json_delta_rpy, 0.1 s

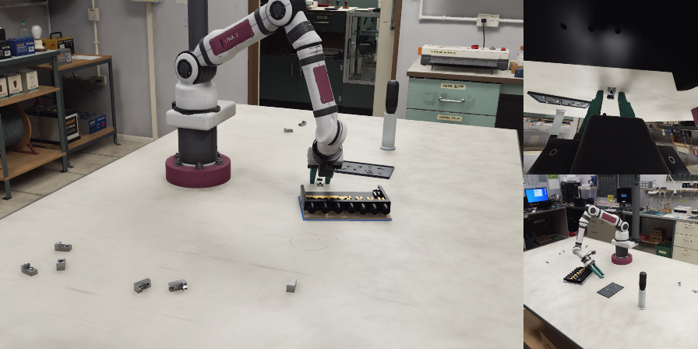R 312 63 15, -24 66 -71, -94 -34 0, 27. Camera 661 -1350 532, -32 89 -33, 94 34 1

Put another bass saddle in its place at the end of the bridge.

{"arm": {"position": {"x": -0.3, "y": 0.4, "z": 3.9}}}
